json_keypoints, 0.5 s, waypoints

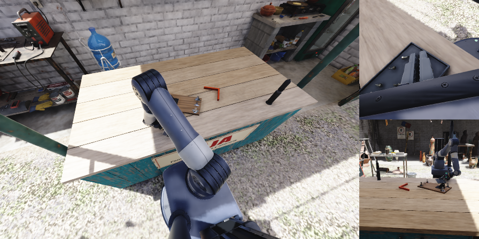R 361 -1 777, -41 -79 -45, -89 46 0, 6. Base. Camera 9 132 1469, 54 -18 -82, -31 -95 0
{"arm": {"points": [410.2, 94.0, 831.6, 372.3, -7.0, 777.5, 349.4, 4.8, 777.5]}, "base": [0.0, 0.0, 0.000]}

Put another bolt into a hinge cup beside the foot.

{"arm": {"points": [435.7, 90.2, 892.5, 396.5, -7.0, 833.2, 378.6, 2.3, 833.2]}}
